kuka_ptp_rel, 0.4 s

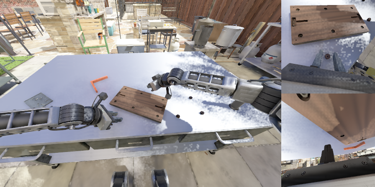R joints 72 39 -87 94 -122 39 24, 573 -77 66, 54 46 -70, -64 77 0, 0. L joints 66 60 -96 131 -139 44 36, 377 102 36, 41 -49 -77, -77 -64 0, 33. Torso joints 337. Base. Head -2 45. Camera 121 -3 453, 71 -3 -71, -4 -100 0

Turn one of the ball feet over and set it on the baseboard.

R: GRIP(0.4)
L: PTP_REL {A1 -2.16, A2 -0.71, A3 -0.27, A4 -1.49, A5 -2.51, A6 -1.14, A7 0.47}
